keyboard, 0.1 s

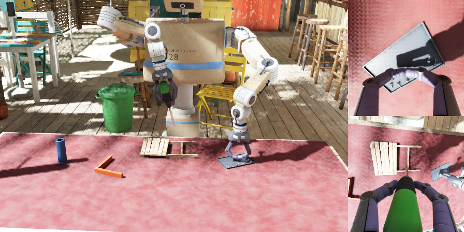R -26 560 1593, 21 98 -1, 98 -21 -6, 28, tips 0 -22 146, 0 22 146. L 292 814 1498, 0 100 -1, 98 0 -19, 0, tips 0 7 129, 0 -7 130. Base. Camera 828, 0 37 93, 100 0 0

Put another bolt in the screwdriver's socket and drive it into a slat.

R> x15 L> a8 r13 w1 q3 j3 thumb 0 0 -1 index 0 1 -1
